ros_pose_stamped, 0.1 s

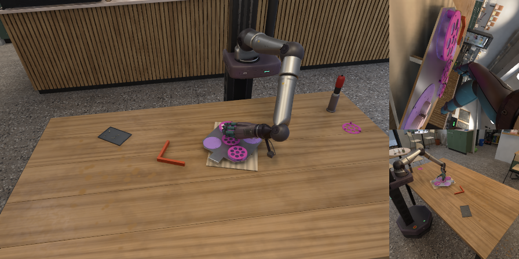R 479 -141 67, -89 -11 -44, 12 -99 0, 96, tips 15 -12 123, 21 106 124, 4 107 126, -12 107 122, -27 102 104. Base. Camera 1454 -401 877, -78 5 -62, 10 99 -4
pose: {position: {x: 0.4788, y: -0.1409, z: 0.0667}, orientation: {x: 0.846, y: 0.049, z: -0.529, w: 0.031}}
gripper: {position: 0.0960}
thumb: {thumb_x: 0.0154, thumb_y: -0.0123, thumb_z: 0.1230}
index: {index_x: 0.0211, index_y: 0.1056, index_z: 0.1243}
middle: {middle_x: 0.0044, middle_y: 0.1068, middle_z: 0.1256}
ring: {ring_x: -0.0125, ring_y: 0.1068, ring_z: 0.1216}
little: {little_x: -0.0274, little_y: 0.1017, little_z: 0.1037}
base: {forward: 0.0000, left: 0.0000, turn_left: 0.000}

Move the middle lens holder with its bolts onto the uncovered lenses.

pose: {position: {x: 0.4801, y: -0.1447, z: 0.0668}, orientation: {x: 0.862, y: 0.034, z: -0.505, w: 0.035}}
thumb: {thumb_x: 0.0154, thumb_y: -0.0121, thumb_z: 0.1232}
index: {index_x: 0.0212, index_y: 0.1058, index_z: 0.1244}
middle: {middle_x: 0.0044, middle_y: 0.1058, middle_z: 0.1256}
ring: {ring_x: -0.0125, ring_y: 0.1058, ring_z: 0.1216}
little: {little_x: -0.0284, little_y: 0.1037, little_z: 0.1027}
base: {forward: 0.0000, left: 0.0001, turn_left: 0.000}
